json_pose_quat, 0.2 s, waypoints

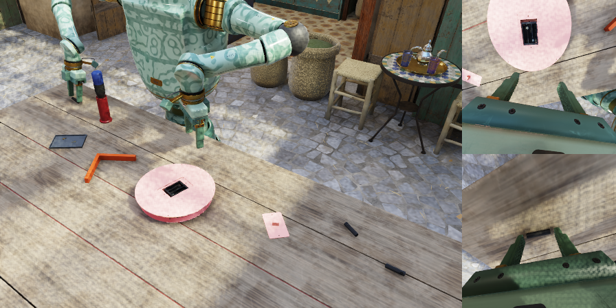R 276 -356 24, 17 -3 -99, 18 98 0, 60. L 382 371 171, 1 0 -100, -50 -87 -1, 78. Base. Camera 1132 1015 836, -66 -45 -60, -57 82 1
{"right": {"position": [0.276, -0.356, 0.024], "rotation": [0.085, 0.088, 0.992, -0.009], "gripper": 0.060}, "left": {"position": [0.382, 0.371, 0.171], "rotation": [0.003, -0.966, 0.259, -0.003], "gripper": 0.078}, "base": [0.000, 0.000, 0.000]}

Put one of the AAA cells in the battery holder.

{"right": {"position": [0.277, -0.357, 0.020], "rotation": [0.090, 0.088, 0.992, -0.009]}, "left": {"position": [0.383, 0.371, 0.171], "rotation": [0.000, -0.966, 0.259, -0.004]}}
